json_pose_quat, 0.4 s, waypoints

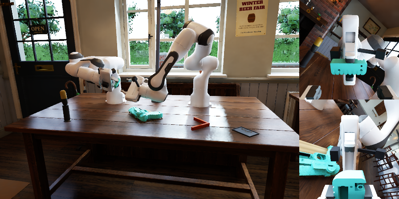R 420 -195 238, 0 96 -27, 61 22 77, 34. L 421 -136 221, 0 -97 26, -79 16 59, 79. Camera 1712 312 474, -95 -21 -25, -21 98 -2
{"right": {"position": [0.420, -0.195, 0.238], "rotation": [0.193, -0.255, -0.755, -0.572], "gripper": 0.034}, "left": {"position": [0.421, -0.136, 0.221], "rotation": [0.713, 0.547, -0.267, 0.348], "gripper": 0.079}}

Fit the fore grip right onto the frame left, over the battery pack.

{"right": {"position": [0.419, -0.195, 0.239], "rotation": [0.194, -0.255, -0.753, -0.575], "gripper": 0.000}, "left": {"position": [0.420, -0.177, 0.233], "rotation": [0.713, 0.544, -0.269, 0.352]}}
